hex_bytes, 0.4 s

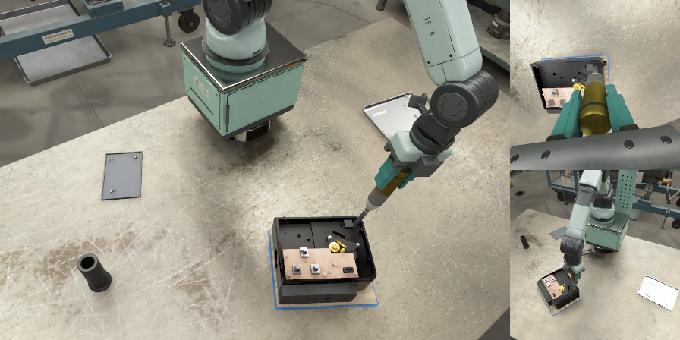R 314 588 435, -13 99 2, 98 13 16, 33. Camera 829, 6 80 60, 100 -8 0

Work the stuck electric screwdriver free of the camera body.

79282180182F8B57FFFFF
